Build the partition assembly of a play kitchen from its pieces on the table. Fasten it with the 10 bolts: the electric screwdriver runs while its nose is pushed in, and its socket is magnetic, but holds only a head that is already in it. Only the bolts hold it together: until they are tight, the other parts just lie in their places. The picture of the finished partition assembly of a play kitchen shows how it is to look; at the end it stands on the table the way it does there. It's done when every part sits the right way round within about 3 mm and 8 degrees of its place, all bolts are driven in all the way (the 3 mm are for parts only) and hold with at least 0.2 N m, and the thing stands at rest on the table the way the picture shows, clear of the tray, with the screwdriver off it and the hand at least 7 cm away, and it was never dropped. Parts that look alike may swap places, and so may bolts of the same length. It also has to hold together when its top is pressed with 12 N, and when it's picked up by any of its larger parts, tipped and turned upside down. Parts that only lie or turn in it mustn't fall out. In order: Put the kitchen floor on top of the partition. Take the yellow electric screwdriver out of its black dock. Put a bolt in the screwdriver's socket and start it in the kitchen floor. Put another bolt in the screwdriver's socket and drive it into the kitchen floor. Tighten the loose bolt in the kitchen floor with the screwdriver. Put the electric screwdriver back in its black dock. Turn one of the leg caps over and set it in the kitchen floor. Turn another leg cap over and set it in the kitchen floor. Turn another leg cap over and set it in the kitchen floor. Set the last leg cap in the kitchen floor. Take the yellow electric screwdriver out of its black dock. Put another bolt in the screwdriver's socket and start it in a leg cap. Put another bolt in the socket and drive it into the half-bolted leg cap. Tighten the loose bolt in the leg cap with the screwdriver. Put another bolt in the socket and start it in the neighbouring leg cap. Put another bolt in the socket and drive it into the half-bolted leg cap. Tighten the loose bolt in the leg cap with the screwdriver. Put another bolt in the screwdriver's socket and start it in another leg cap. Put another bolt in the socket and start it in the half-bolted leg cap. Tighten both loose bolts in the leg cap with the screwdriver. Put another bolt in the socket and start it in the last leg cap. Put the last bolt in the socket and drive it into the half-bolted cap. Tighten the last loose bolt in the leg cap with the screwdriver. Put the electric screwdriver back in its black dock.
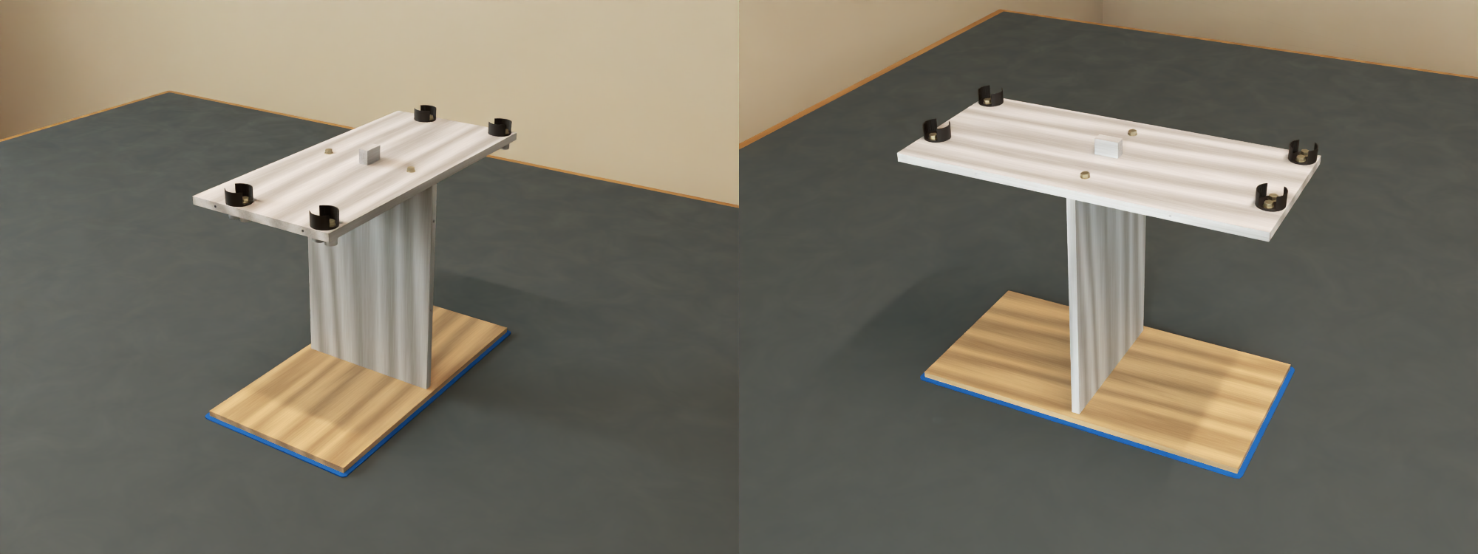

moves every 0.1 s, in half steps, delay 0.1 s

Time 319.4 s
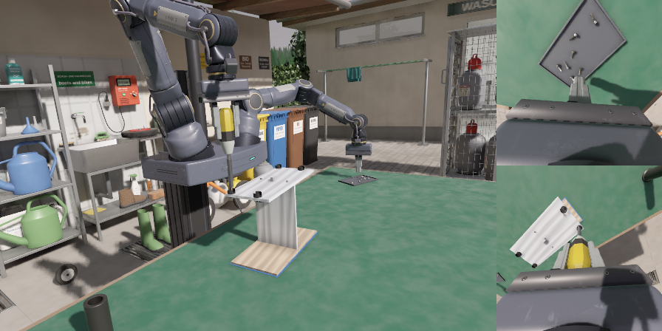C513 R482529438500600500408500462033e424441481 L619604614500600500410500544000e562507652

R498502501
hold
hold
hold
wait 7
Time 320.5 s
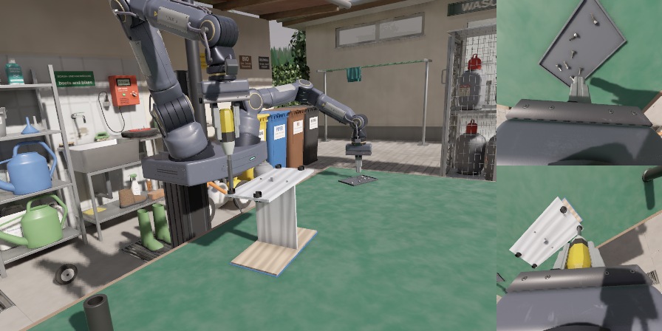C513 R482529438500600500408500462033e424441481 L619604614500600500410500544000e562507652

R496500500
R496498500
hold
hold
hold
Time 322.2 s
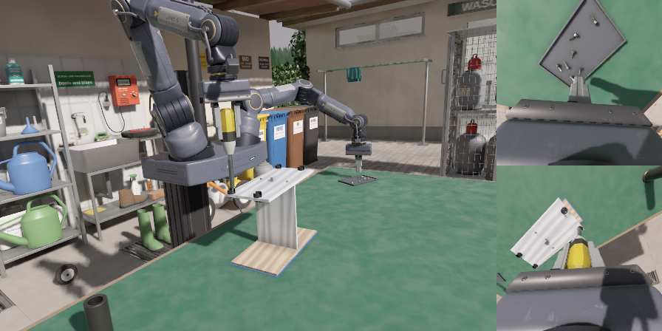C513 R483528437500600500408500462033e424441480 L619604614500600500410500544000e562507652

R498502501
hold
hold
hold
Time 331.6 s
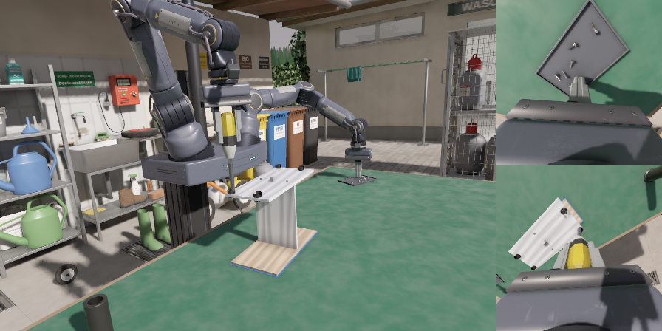C513 R483531438500600500408500462033e425442480 L618608610500600500410500544000e563509650

L493502492
L492500490
L493500492
L495502493
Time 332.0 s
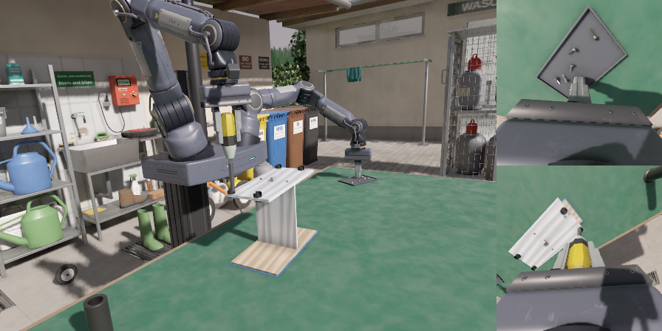C513 R483531438500600500408500462033e425442480 L617608608500600500410500544000e564509650

L495502493
L495502493
L496502495
hold
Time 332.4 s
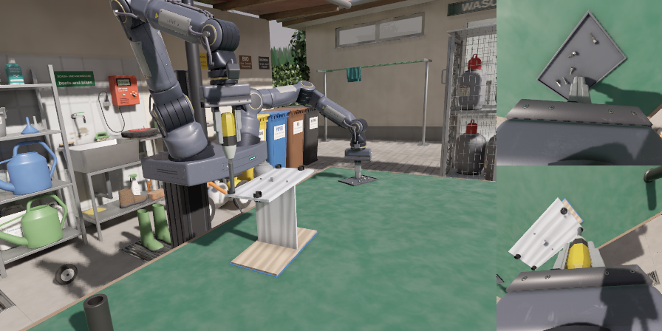C513 R483531437500600500408500462033e425442480 L616608607500600500410500544000e564509649

L497500499
L497498499
L497496499
L498492501
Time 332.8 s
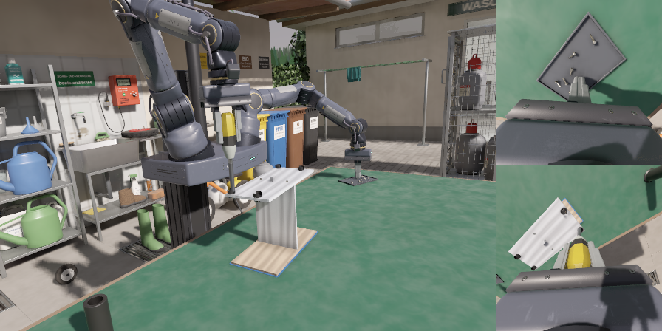C513 R483531437500600500408500462033e425442480 L616608607500600500410500544000e564509649

L498492501
hold
hold
hold
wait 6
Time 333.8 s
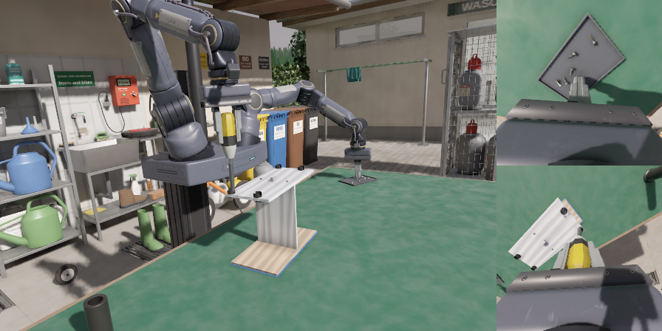C513 R483531438500600500408500462033e425442480 L616607607500600500410500544000e564508649

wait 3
L498496501502500499514
L500486504504500498510
L501478508504500498500
L505482511504500498500
L505490511504502498500
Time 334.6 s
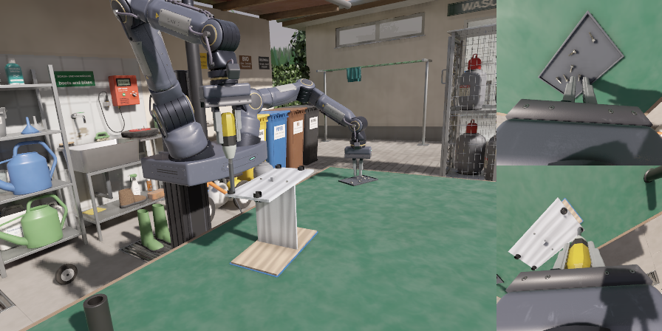C513 R483531438500600500408500462033e425442480 L617605608501600502410500544010e564505649

hold
hold
hold
hold
L498498501
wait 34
L498506501
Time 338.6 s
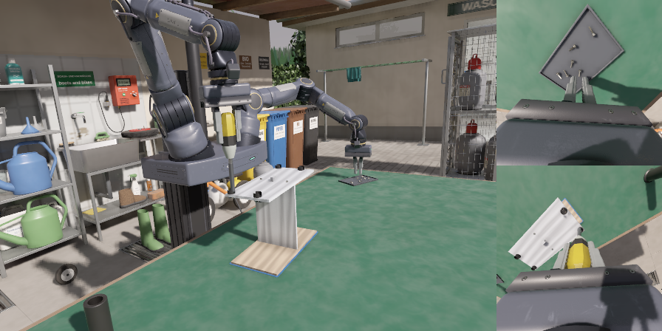C513 R483531438500600500408500462033e425442480 L617604609501600504411500545010e564505649

L499516503
L501518502
L501516502
L498514501
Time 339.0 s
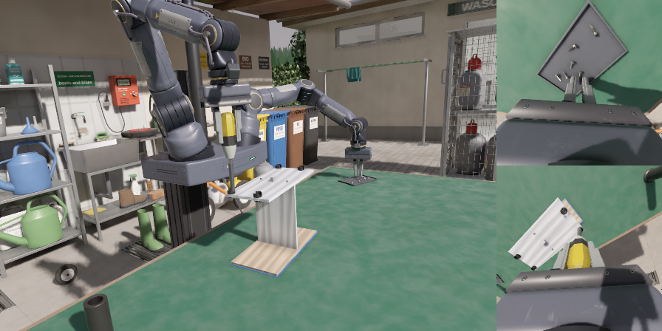C513 R483531438500600500408500462033e425442480 L618608610501600504411499545010e564508649

L498512501
L500508500
hold
L497500499
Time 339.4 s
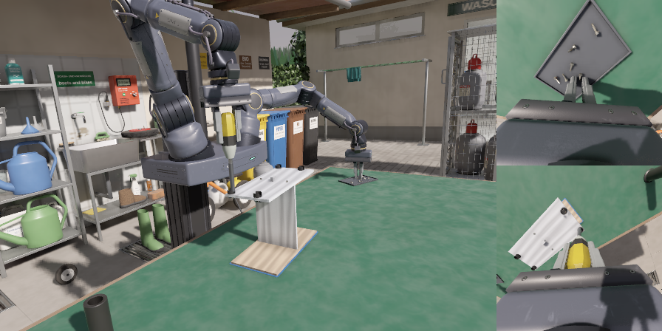C513 R483531438500600500408500462033e425442480 L618610610501600504411499545010e565509648

L497502499500498500490
hold
L498502501500500500500
hold
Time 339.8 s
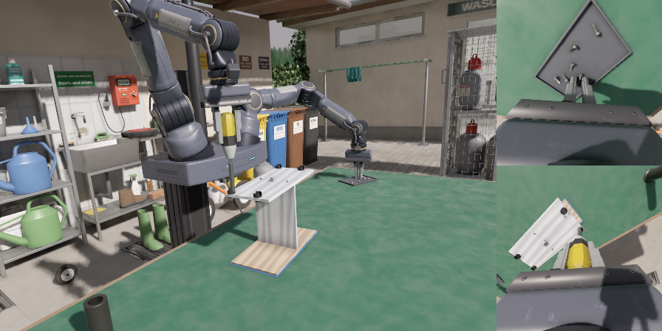C513 R483531438500600500408500462033e425442480 L618610610501600504410500544010e565509648

hold
hold
hold
hold
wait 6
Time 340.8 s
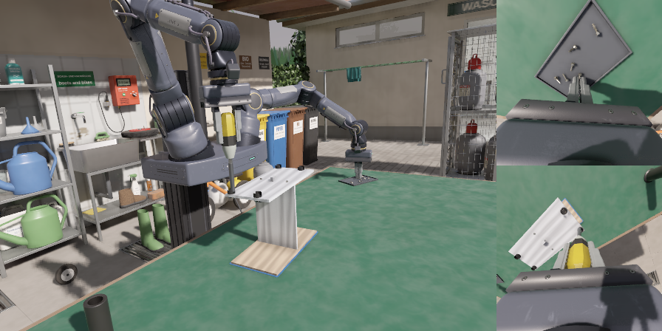C513 R483531437500600500408500462033e425442480 L618610610501600504410500544002e565509648

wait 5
R496500502 L496500502
R496490502 L496488500
R498476501 L495472498
R505460507500498500500 L488456486498500501500
R513456516500496500500 L475450471493500503500
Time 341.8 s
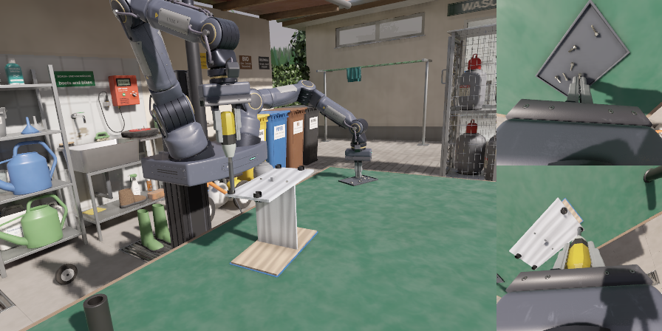C513 R483528438500600500408500462033e424441481 L617606609501600504410500544002e564505649

R531456535500488500500 L462448449483498505500
R549460551500480500500 L448452430473496509500
R563464565500472500500 L439454415464496512500e480500525
R567470570500466500500 L438458406458496515500
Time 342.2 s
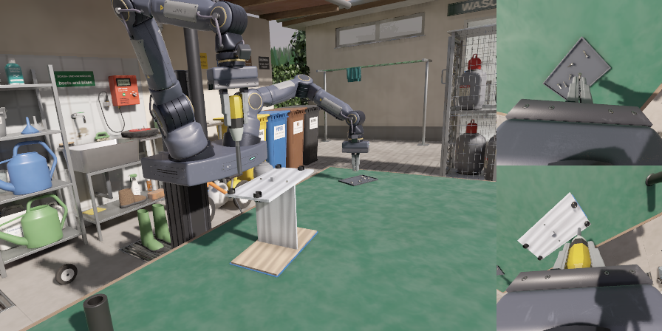C513 R491519446499600500412499452033e426440482 L609596597497599489410502543002e560501653

R568476572502462499500 L438460406457496515500
R569480574501460497500 L436458407457496515500
R569482574499460498500 L436458407457496515500
R571480575500460500500 L435458403457496517500
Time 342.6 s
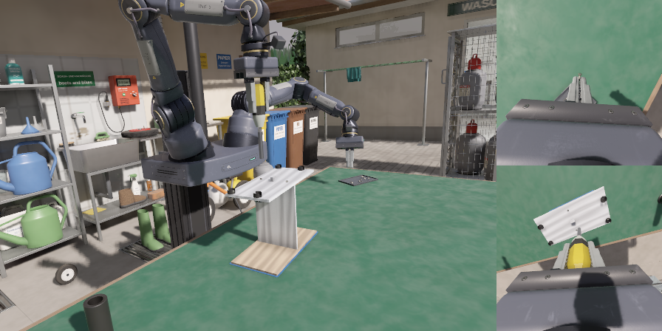C513 R506515461500600500429500430033e433442480 L596587578487591460408505539002e557506658

R571482575500460500500e557514475 L435460403457496517500
R571486575502460499500 L435460403457496517500
R569488574501462497500 L435460410459496517500
R570490577501460497500 L433460409459496517500
